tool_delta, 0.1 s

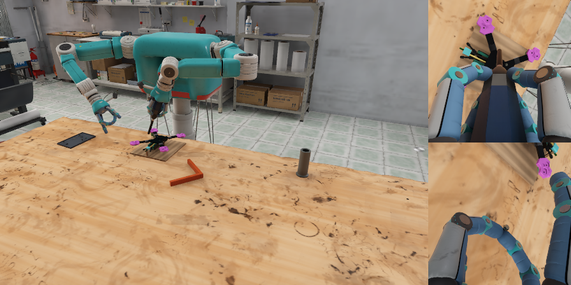R -478 549 1316, 57 74 -36, -53 0 -85, 0, tips 0 -5 111, 75 0 122, 0 6 111, -76 0 122. L -244 441 1196, -37 90 23, -71 -43 56, 28, tips 0 20 122, 21 0 122, 0 -21 122, -20 0 122. Base. Camera 635, 0 44 90, 100 0 0

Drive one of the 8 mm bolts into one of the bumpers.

R500499500500500500500t500509493i500500499m500486489r500500501 L530532511488495516485t499474483i465503473m497536473r536503474 B500500500
